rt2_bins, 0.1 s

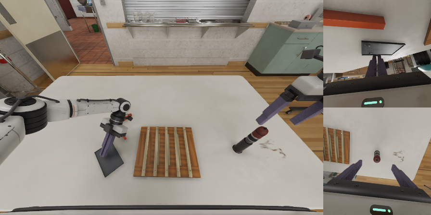R 369 -414 275, 0 0 -100, 0 -100 0, 114. L 340 288 37, -66 38 -65, -49 -87 0, 6. Base. Head 0 48. Camera 149 0 589, 67 0 -74, 0 -100 0

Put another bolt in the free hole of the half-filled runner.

0 128 128 128 128 128 128 28 124 118 133 120 116 117 255 128 128 128 128 128
